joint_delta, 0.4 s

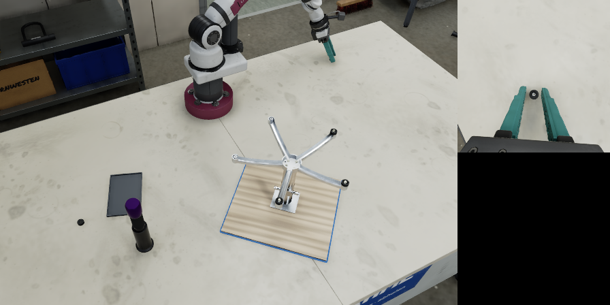R joints -101 56 86 -58 32 -97, -24 541 16, 28 37 -89, 79 -61 0, 28. Camera 1041 -421 1014, -59 28 -75, 43 90 0

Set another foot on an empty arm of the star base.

R500497501503502496472
